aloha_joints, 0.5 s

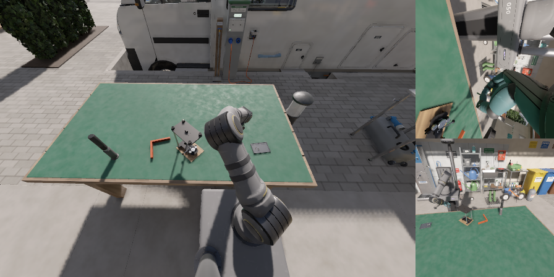R joints -40 53 -51 100 62 101 129, 398 122 171, 12 67 -73, -99 4 -13, 0, tips 15 34 90, 16 45 92, 5 36 59. Torso joints 597. Base. Head 1 55. Camera 12 161 799, 57 1 -82, 2 -100 0
[-0.691, 0.917, -0.884, 1.752, 1.079, 1.755, 2.249, 0.00, 0.015, 0.034, 0.090, 0.016, 0.045, 0.092, 0.005, 0.036, 0.059, 0.597, 0.000, 0.000, 0.000, 0.019, 0.958]

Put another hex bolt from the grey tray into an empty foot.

[-0.833, 0.711, -0.824, 1.953, 1.424, 1.619, 2.407, 0.00, 0.015, 0.035, 0.089, 0.016, 0.044, 0.091, 0.005, 0.036, 0.059, 0.597, 0.000, 0.000, 0.000, 0.018, 0.959]
